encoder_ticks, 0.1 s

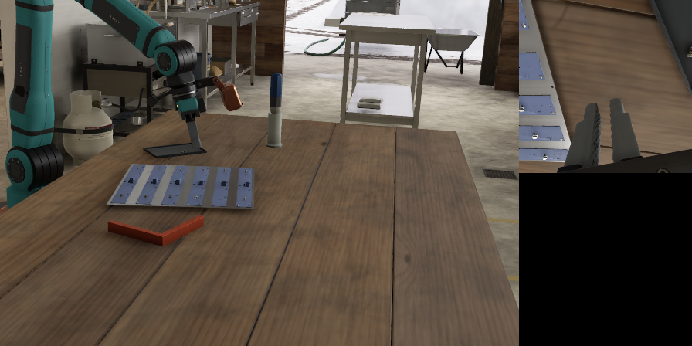R joints 35 0 116 6 49 -48, 576 -339 50, 24 -7 -97, -14 98 -11, 11. Base. Camera 667 -2103 502, 4 96 -29, 100 -3 3
2447,2053,3370,2117,2610,1506,11,0,0,2048

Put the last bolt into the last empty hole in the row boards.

2372,2017,3407,2002,2659,1730,11,0,0,2048
